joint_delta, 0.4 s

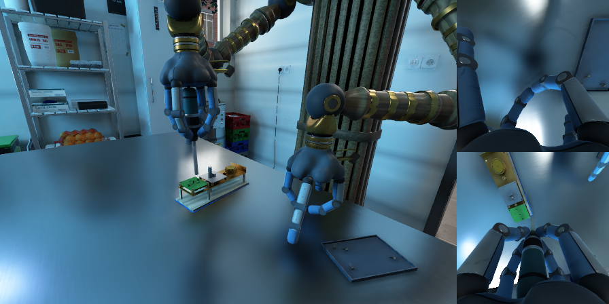R joints 13 51 -63 83 49 -102 20, 705 48 228, 0 8 -100, 82 57 4, 24, tips 0 -21 178, 21 0 178, -1 23 178, -23 -1 178. L joints 85 37 -116 111 33 -92 -33, 487 262 23, 0 0 -100, -34 94 0, 0, tips 0 9 163, 137 0 165, 0 -10 163, -134 0 167. Torso joints 474. Base. Camera 945 519 345, -57 -76 -32, -80 60 1

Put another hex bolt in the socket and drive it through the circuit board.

R544432535559518548580485t502528482i461500471m501461472r539501471 L530491574551586451508500t500498499i497500502m500503498r500500500 B500500500
